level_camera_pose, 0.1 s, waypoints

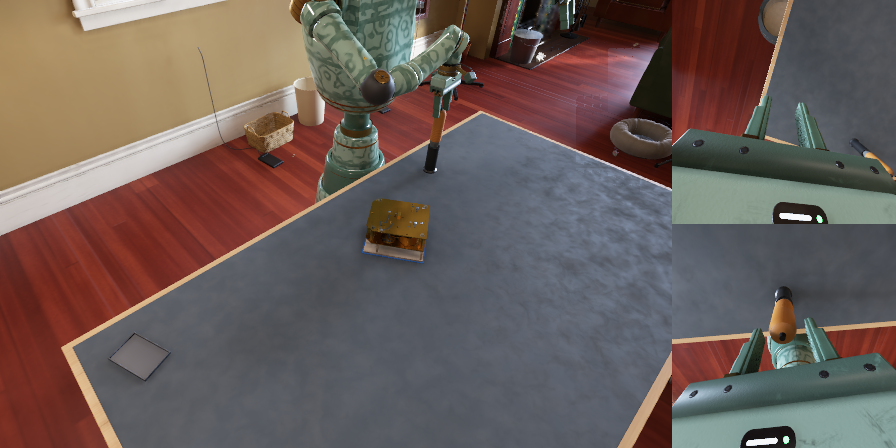R 336 635 1231, 1 100 -3, -64 -1 -77, 54. L 730 424 1402, 31 94 -13, -66 12 -74, 33. Base. Camera 866, 0 68 74, 100 0 0
R584659558501600497436499423054 L682606600531594487434512426033 B500500500

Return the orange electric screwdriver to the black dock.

R584653558499600498436498423054 L682606601530595488434511426033
